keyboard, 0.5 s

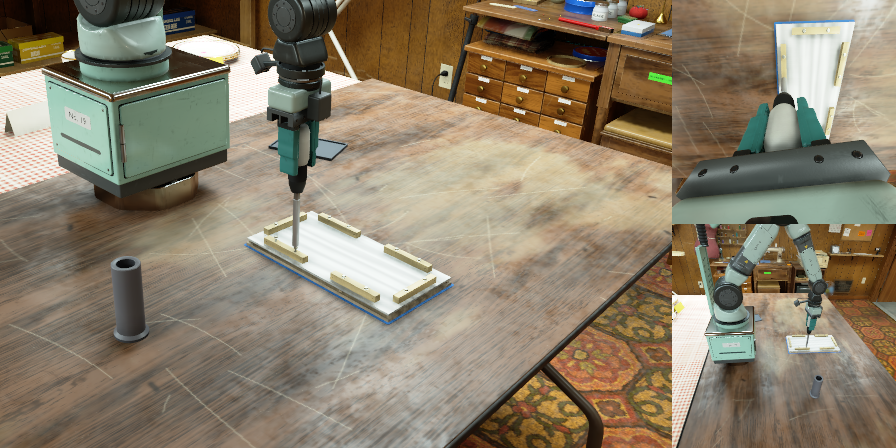R -36 473 1115, 0 100 0, 56 0 83, 35. Camera 655, 2 46 89, 100 -5 0

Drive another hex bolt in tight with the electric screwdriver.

> f3 x10
